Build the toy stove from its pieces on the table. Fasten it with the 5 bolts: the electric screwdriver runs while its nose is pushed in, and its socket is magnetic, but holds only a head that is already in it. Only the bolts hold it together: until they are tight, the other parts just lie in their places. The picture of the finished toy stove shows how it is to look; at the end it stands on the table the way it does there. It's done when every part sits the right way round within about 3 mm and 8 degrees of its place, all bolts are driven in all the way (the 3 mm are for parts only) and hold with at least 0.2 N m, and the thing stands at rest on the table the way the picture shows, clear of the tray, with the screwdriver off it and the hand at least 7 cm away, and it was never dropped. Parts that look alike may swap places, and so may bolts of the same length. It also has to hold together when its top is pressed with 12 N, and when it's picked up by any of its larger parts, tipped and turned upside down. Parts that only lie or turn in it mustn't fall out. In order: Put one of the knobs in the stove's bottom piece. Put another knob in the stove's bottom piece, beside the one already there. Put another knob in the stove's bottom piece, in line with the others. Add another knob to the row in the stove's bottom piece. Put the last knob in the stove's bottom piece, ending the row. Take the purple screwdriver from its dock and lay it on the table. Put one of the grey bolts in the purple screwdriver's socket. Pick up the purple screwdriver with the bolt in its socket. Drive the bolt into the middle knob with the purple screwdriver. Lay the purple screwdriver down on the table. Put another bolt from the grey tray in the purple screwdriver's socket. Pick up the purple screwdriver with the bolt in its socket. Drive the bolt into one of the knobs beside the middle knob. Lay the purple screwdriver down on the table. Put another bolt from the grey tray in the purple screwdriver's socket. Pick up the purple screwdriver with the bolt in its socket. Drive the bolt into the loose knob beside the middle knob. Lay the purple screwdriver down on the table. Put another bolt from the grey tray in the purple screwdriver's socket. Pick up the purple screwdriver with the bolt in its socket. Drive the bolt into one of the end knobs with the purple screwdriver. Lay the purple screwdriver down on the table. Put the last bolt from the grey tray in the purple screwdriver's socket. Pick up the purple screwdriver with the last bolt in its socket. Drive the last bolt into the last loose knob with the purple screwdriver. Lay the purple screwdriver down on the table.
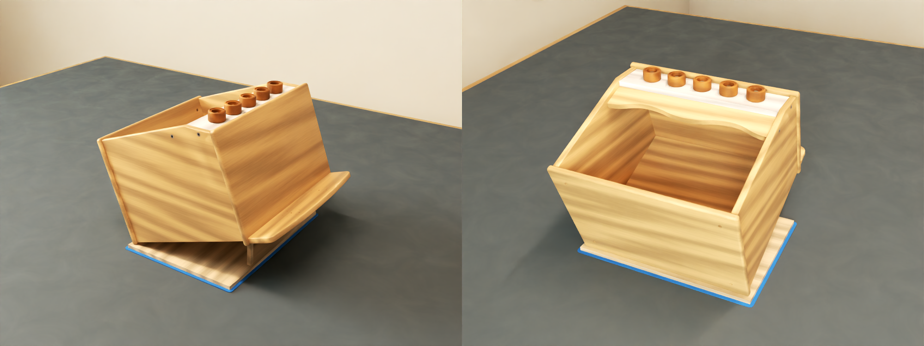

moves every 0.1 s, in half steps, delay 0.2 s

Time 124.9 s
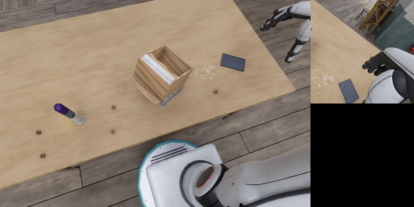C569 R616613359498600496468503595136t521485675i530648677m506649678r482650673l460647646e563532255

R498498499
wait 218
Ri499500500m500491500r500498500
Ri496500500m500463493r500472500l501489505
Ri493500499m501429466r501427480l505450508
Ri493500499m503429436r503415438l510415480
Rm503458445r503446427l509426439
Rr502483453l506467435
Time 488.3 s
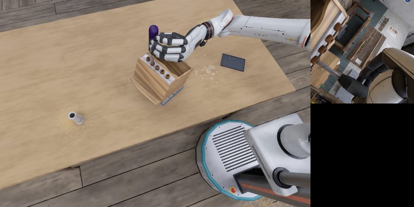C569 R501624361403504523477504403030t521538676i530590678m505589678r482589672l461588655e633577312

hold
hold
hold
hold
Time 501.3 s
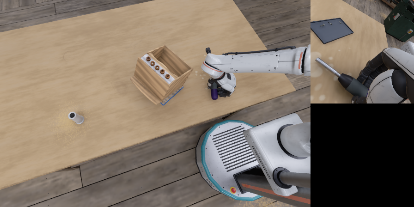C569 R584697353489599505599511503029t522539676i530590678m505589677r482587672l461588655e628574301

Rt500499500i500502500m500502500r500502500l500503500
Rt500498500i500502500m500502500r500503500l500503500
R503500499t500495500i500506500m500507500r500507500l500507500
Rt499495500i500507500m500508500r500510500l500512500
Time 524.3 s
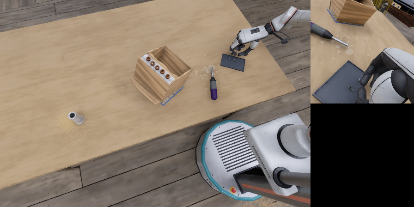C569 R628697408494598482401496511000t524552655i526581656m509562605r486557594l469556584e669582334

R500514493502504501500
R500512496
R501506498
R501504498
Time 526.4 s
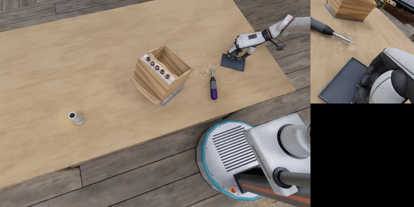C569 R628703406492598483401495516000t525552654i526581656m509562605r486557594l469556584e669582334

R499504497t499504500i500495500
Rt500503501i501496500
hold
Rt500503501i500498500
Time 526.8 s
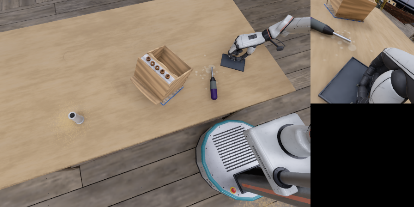C569 R628704406492598483401495516000t524557654i526576657m509561605r486557594l469556584e669582334

R500504496506500499500t500501499i500497498r500500499
R499504494517500496500t501504498i501494497m500500496r500500496l501501497
R499502494521500497500i501493497l501501496
R500502493521500497500t500505498i501493497m500500495r500500496
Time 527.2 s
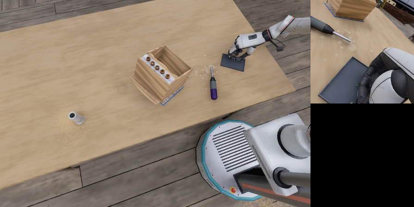C569 R628704406493599486401495516000t525558654i526575657m509562605r486557593l469556584e669582334

R502500494515500498500t501506497m500500495r500500496l501501497
R502498494508498498500t501505498i501496498r500500496l500501497
R502492497t500503499i500497499m500500496r500501496l500500497
R501484498500500500500m500501497l500500498
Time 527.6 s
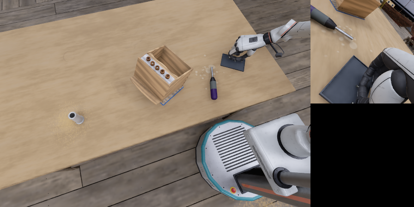C569 R628703405495600499401495516000t525557654i527573656m509562598r486557588l470557579e668577328

R503478499m500501499r499502499
R501476498
R501482498m500500501l500500501
R500490500r500500501
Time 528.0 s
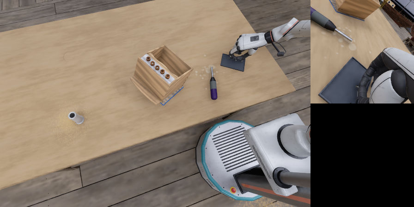C569 R628700405495600500401495515000t524557655i527573657m510563595r486558585l470557577e668576326

hold
Rm499500501
hold
hold
hold
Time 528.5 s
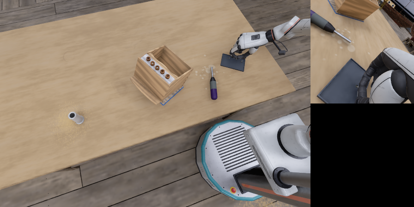C569 R628699405495600499401496515000t524557655i527573657m509562596r486559586l469557578e668575325

Rt501503498
hold
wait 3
R495494497499500497500
R477486495497500493500
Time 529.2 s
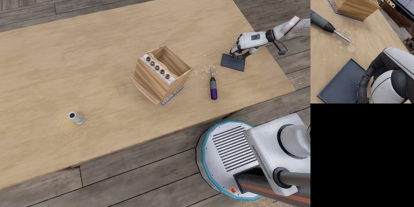C569 R628699405495600499401496515000t525557655i527573656m509562596r486559586l469557578e668575325

R455480496492500486500
R433486493486498477500
R419494489483496470500i500498499
R409500487479498466500
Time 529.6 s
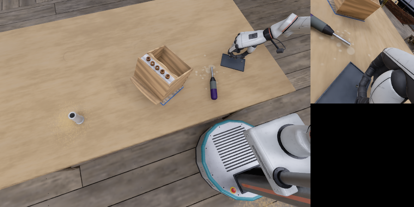C569 R623696405501600496401501516000t525557655i527573656m509562596r486559586l469557578e665574324

R404504484477498465500t500504498i500497499
R397512480478498463500
R403516477480498464500
R420516478485498472500
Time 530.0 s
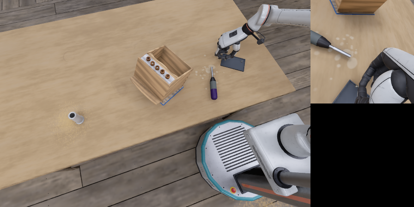C569 R604696402526595481405528511000t525557655i527573656m509562596r486559586l469557578e652580328

R443514478490498482500
R469510478495500492500
R484508480497500498500
hold
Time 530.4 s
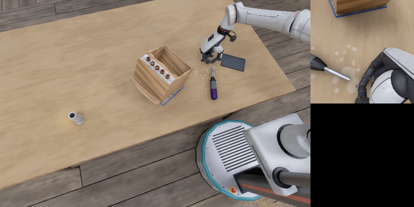C569 R587700397546584471413550505000t524557655i527573657m509562596r486559586l469557578e636592334

R500500496
R501498498
hold
hold
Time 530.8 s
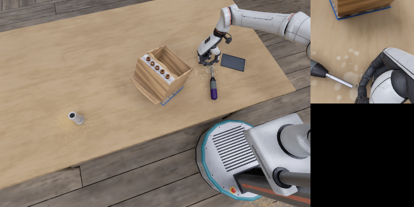C569 R584701394548582470414551504000t524557655i527573657m509562596r486559586l469557578e635593334

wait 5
R504498498
R508498495
R509498494
R506498494
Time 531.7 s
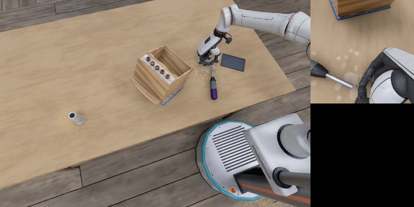C569 R584701394547583470414551504000t524557655i527573657m509562596r486559586l469557578e635593334

R502498494
R502498494t501505498
R502498494
R502498494
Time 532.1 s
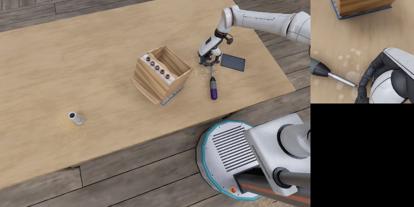C569 R585701393547583470414551504000t524557655i527573657m509562596r486559586l469557578e635592333

hold
hold
R502500497
hold
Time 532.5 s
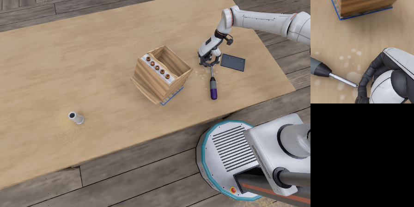C569 R585701393547583470414551504000t524558655i527573657m509562596r486559586l469557578e635591333

R500500496
R500500496
hold
R502500497
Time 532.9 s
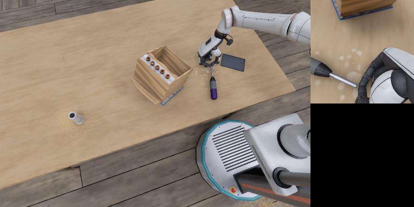C569 R585701392547583470414551504000t524558655i527573657m509562596r486559586l469557578e635591333

R502500497506500499500
R503498495515500498500
R502496494525500497500
R502494494529500499500
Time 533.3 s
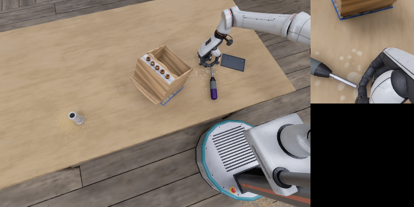C569 R585701392548583471414551505000t524558655i527573657m509562596r486559586l469557578e635590332

R502494494524500503500
R503494495512502510500
R505496496504502519500
R508496498502504530500i501497498
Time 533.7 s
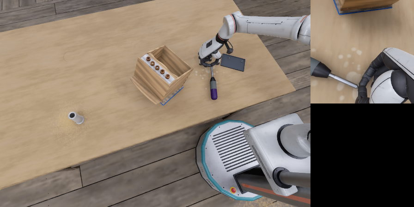C569 R585701392547587486414549514000t524558655i527573657m509562596r486559586l469557578e637582324

R509496496503506537500
R509496496502506542500t502504498
R509498496504506543500t502503498
R511500497504508543500
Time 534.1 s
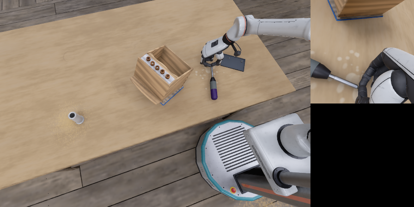C569 R586700391529595487407531518000t524558654i527574657m509562596r486559586l469557578e644577321

R511500497501508543500
R511500497501506543500
R510502499502506542500
R508502498502508542500
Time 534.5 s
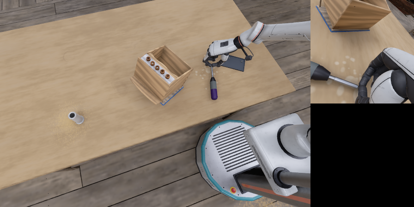C569 R587700391498599488403501522000t524558654i527574657m509563596r486559586l469557578e651575321

R508502498502508542500
R508502498503506540500
R506500499505504527500
R501498498507500500500
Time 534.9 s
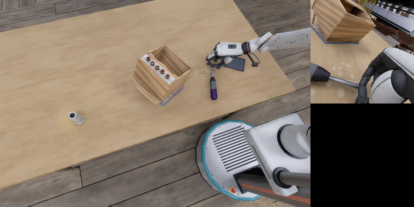C569 R588701391468594491408472526000t525558654i527574657m509563596r486559586l469557578e656577326

R497496498507498474500
R494496498505496463500
R494496498499496460500
R495496497499496457500
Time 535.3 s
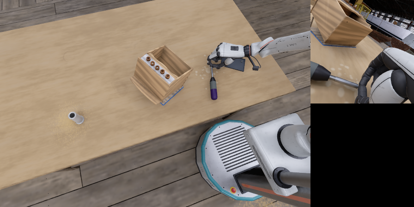C569 R588701391466594495409468526000t525558654i527574657m509563596r486559586l469557578e657577326

R494496498501496458500i500496498
R494496498501498461500
R494496498501498461500
R494496498501496461500
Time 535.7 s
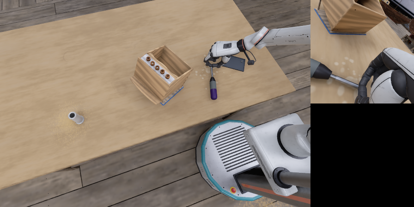C569 R587701390496600494403498522000t525559654i527574657m509563596r486559586l469557578e652573319

R494500498499496460500
R497500498498498461500
R498500499500498467500
R499498497503498481500
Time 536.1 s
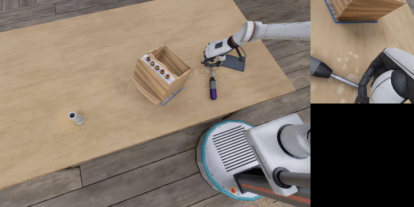C569 R586700391525597494406526520000t525559654i527573657m509562596r486559586l469557578e646575318

R501500498
hold
hold
hold
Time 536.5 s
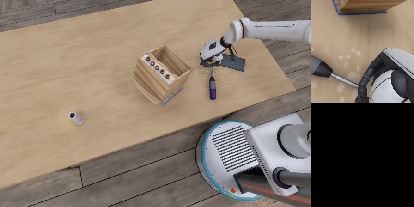C569 R585700391540591495411540520000t525559653i527573657m509562596r486559586l469557578e641577318

R503498499
R503496502t500502500
R502496504
R502498508
R503500511t500503499
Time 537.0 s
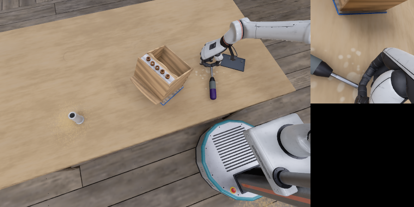C569 R585700391540591495411540520000t525559654i527573657m509562596r486559586l469557578e641577318

R504500512r500500499
R503494514501500503500t500501500i501498499
R505486518501500510500t500502499i501497498m500500501r500500501
R508474517501500517500t500503499r500500501
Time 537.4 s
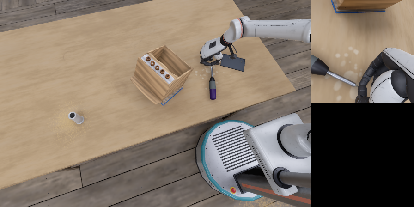C569 R585700393540591495411540520000t525559654i527573657m509562596r486559586l469557578e641578320

R510464514501500524500i500496498m500500499r500500499
R509454508502500527500t500504498i500496497m500500498r500501498l501500499
R507446507501500524500i501495497m500501497r500501497l501501498
R507452504501500517500m500501497l500501497
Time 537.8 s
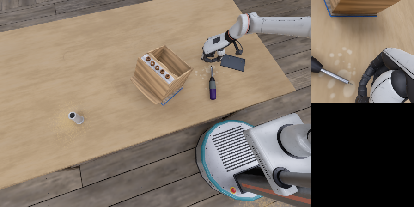C569 R586696397530595496407530520000t525559654i527573657m509562597r486558586l469557578e645576319

R504474500t501505498i501494497m500501497r499501497
Ri501495497l500500498
Rm500500498
Rt501504498m500500499
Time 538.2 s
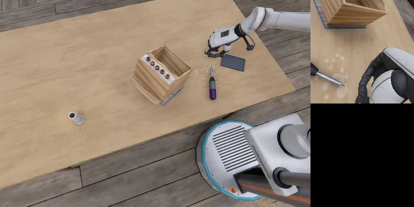C569 R587687398517598497404517520000t524560654i527573656m509563593r486559583l469558575e650572316

hold
hold
hold
hold
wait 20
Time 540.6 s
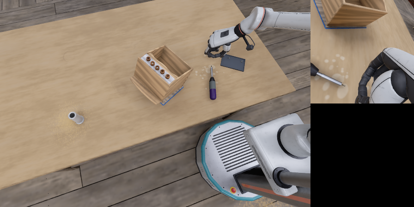C569 R587687398517598497404518520000t525560654i527573656m509564591r485560582l469558574e650572316

hold
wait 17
Rt500500502i499500502m500499504
Rt499484515i497525519m499497526r500494514l502497504
Rt496453524i497551524m497525568r499502557l505491531
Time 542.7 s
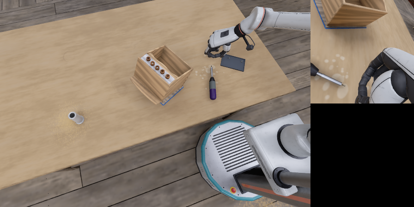C569 R587687398517598497404518520000t525560654i527573656m509564591r485560582l469558574e650572316

Rt498435518i500558515m496571578r494552587l501514567
Rt498451506i504546500m498580553r494590570l491567571
Rt500472497i506524496m500552515r498575529l485592537
Rt500487497i504512497m501521500r502535502l493565504
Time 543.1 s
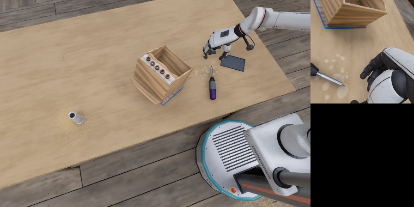C569 R587687398517598497404518520070t522514679i524623681m506588663r484565645l472549612e650572316

Rt500493498i502503499m500512499r502515498l497530491
Rm500508500r500511499l500511495
hold
Ri500499501
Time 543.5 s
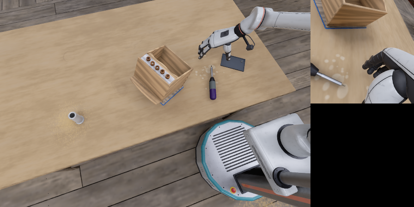C569 R587687398517598497404518520136t522485675i530648677m506645678r482642674l461641649e650572316

hold
R503496499499502502500t500507502i500495501m500498500r500499500l500498501
R502486494499506502500t500513502i500489501m500493500r500493500l500494503
R502474489500514500500t500516501i500488500m500488500r500488500l500490505
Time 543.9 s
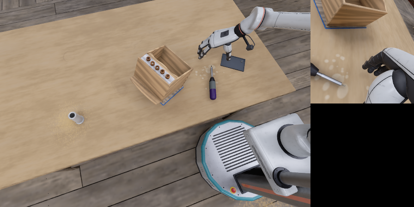C569 R587687398517598497404518520136t522485675i530648677m506649678r482650673l460645647e650572316

R500470481500526500500t500511500i500489500m500488500r500489500l500489505
R501476477501540503500t500509500i500490500m500488500r500489500l500488504
R500482474501548503500t500511500i500489500m500488500r500489500l501489502
R498484473500548500500t500512500i500489500m500488500r500489500l500490501
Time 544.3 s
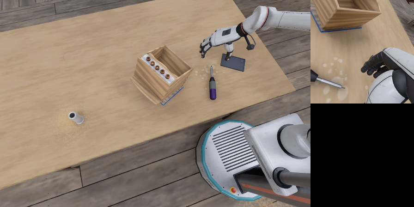C569 R587683396516598494406517531112t522501677i530633678m506637678r482638673l460634653e652569312

R499488476500544500500t500510500i500489500m500488500r500489500l500489500
R499492478502540501500t500509500i500489500m500488500r500489500l500488500
R501494479500538500500t500509500i500489500m500488500r500489500l500496500
R500494481500534500500t500509500i500495500m500488500r500488500l500496500
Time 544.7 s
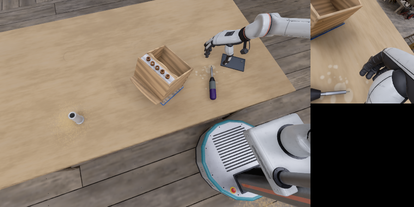C569 R587680390512599489423516562085t522514677i530618678m506622678r482624673l461618655e654565302

R499496483500532500500t500508500i500494500m500495500r500489500
R502496482500530500500t500503500m500496500r500495500
R502496482500530500500t500498500i500499500m500499500r500497500l500499500
R501496484500532500500t500503499i500498499m500497499
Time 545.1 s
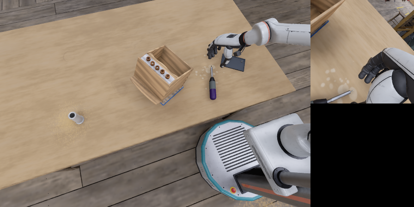C569 R586680386508599486440516579063t522524677i530609678m506608678r482611673l461611655e655563297

R501496484500534500500t500509498i500495499m500496499
R500498481500538500500t500512498i500493499
R501498477500542500500t499499501i500501501m500501501
R503498473500548500500i500504501
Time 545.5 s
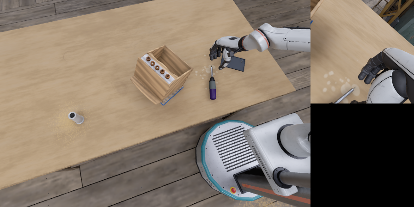C569 R586679382502599484464516592054t522529676i530604678m506604677r482606673l461609655e656562293

R501498472500554500500
R500500469498558499500t500498500
R501500468498560499500
R501500468497562501500
